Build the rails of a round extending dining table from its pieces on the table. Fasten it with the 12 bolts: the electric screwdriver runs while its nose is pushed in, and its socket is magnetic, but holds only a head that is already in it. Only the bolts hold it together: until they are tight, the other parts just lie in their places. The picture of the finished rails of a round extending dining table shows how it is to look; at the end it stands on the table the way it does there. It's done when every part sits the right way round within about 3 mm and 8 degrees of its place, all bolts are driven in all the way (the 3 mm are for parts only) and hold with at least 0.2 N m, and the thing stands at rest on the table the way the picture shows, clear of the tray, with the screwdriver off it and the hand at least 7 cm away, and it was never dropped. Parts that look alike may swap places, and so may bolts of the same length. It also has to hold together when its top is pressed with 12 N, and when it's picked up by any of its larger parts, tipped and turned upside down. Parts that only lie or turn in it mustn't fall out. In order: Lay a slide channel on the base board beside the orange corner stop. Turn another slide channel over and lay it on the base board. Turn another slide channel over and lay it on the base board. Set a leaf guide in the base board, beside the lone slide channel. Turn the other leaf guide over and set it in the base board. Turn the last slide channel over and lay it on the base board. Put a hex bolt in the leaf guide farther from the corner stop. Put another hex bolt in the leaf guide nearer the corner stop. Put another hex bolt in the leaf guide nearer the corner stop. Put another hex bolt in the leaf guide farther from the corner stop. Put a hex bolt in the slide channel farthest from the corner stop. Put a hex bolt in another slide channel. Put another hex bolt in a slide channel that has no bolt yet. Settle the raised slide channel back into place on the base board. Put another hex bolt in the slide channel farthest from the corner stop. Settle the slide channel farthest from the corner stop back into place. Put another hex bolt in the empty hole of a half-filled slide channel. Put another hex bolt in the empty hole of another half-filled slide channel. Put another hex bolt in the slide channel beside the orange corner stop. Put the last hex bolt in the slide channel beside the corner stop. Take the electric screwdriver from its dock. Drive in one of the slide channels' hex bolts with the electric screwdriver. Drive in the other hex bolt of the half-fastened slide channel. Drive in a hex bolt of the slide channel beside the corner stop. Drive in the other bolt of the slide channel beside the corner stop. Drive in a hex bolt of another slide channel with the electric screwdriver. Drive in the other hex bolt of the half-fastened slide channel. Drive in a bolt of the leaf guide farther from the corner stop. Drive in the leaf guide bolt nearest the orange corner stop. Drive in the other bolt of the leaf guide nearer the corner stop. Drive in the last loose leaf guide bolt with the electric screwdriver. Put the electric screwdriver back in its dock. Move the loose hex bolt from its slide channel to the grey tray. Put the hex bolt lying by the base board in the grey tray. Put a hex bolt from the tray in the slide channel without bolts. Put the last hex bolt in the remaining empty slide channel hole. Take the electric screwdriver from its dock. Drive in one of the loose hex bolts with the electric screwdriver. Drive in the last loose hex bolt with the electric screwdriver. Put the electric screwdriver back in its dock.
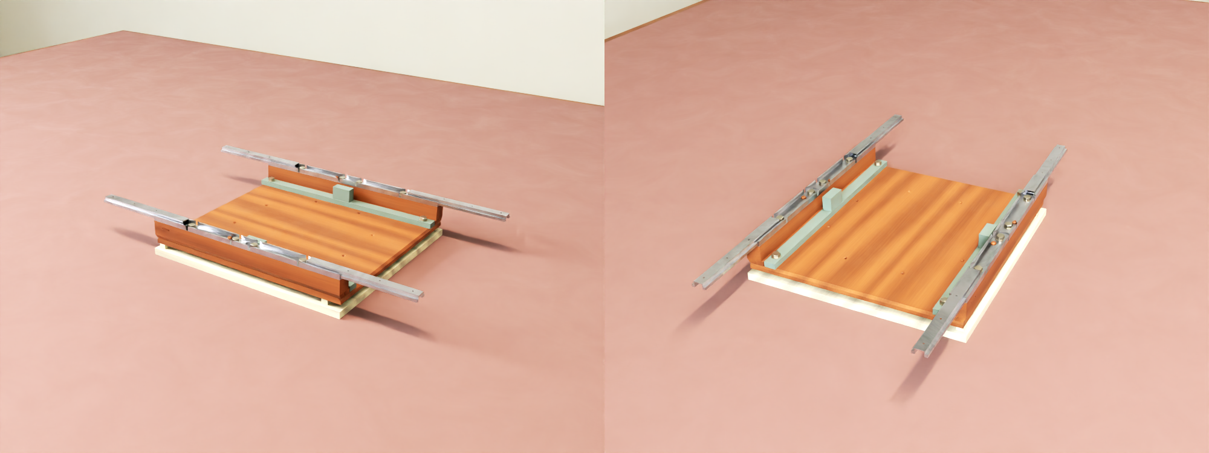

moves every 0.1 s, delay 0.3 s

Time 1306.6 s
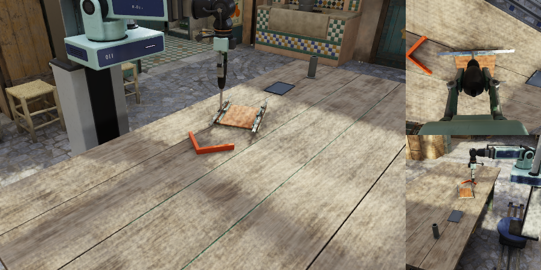C530 R518605554500600501532499595037e495549562

hold
hold
hold
hold
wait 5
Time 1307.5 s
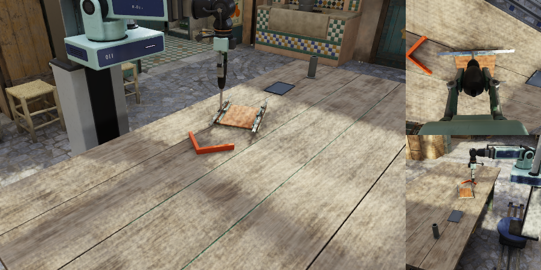C530 R518605554500600501532499595037e495549562

hold
hold
hold
hold
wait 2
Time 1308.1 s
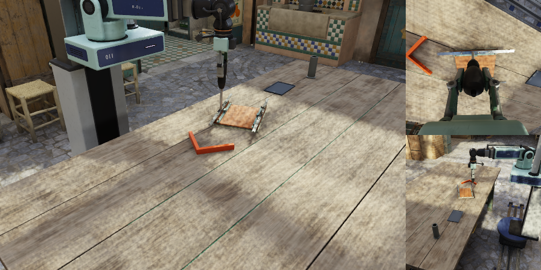C530 R518605554500600501532499595037e495549562

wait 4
R500502498502500500500
R499500495504500499500
R496500489508500497500
R494500483512500496500
R492502477516500494500
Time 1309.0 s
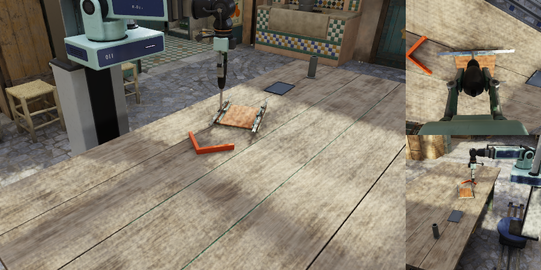C530 R518605553500600501532499595037e495549562

R492504474518500494500
R491507473519500494500
R491508474519500494500
R492509476517500494500
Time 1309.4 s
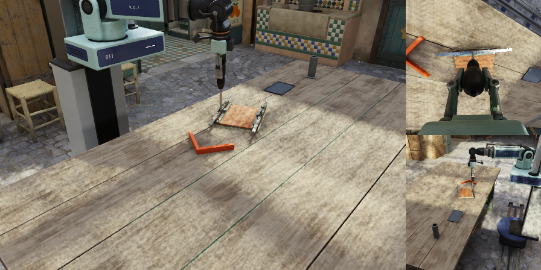C530 R516605549504599513532486594037e492549553

R493508479515500494500
R495506485511500496500
R497504490507500498500
R498500495504500499500
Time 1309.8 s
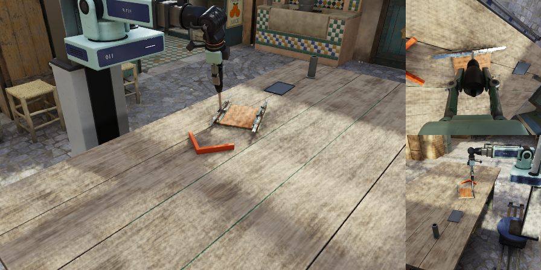C530 R513607540511593535530464588037e487553535

R499496498
R500492502498500500500
R501488505494500502500
R503488510489500503500
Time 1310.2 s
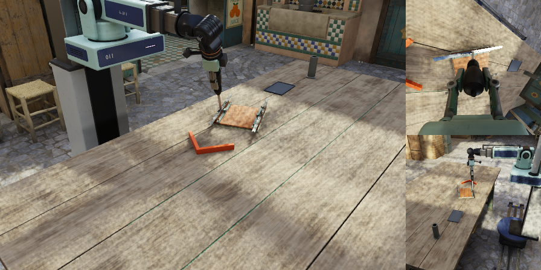C530 R512608536514589544529454584037e485557527

R504489512485500505500
R505491514482500505500
R505492514481500506500
R505493514482500506500
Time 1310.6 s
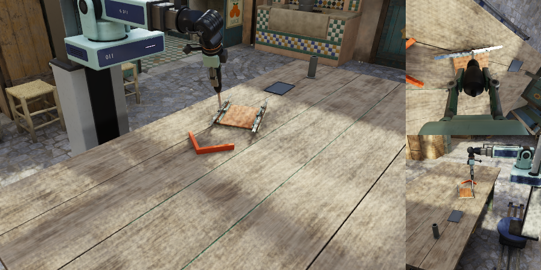C530 R512605537513591539530458586037e486553530

R504493513484500506500
R504494511486500505500
R503495509488500504500
R503496507491500503500
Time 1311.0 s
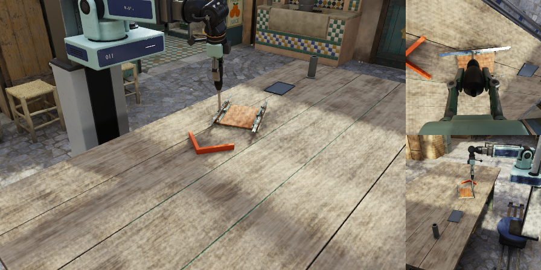C530 R514603541507598520532479593037e489548544

R502496505493500502500
hold
R500498502
hold
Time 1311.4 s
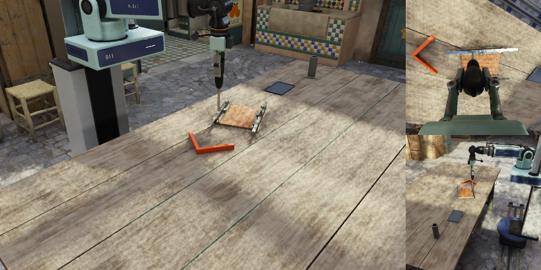C530 R515601545501600505532495595037e492546553

hold
hold
hold
hold
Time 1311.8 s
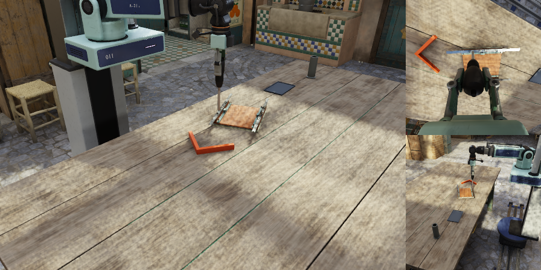C530 R515601546500600501532499595037e493545556

hold
R500499500499500500500
hold
hold
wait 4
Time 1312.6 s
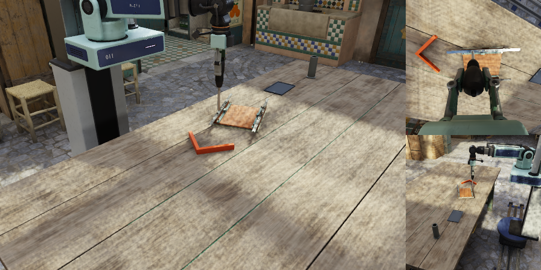C530 R515601546500600501532499595037e493545556

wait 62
R500500499
R498501495
R497502491
R497502490
R498502492
hold
R499500498
hold
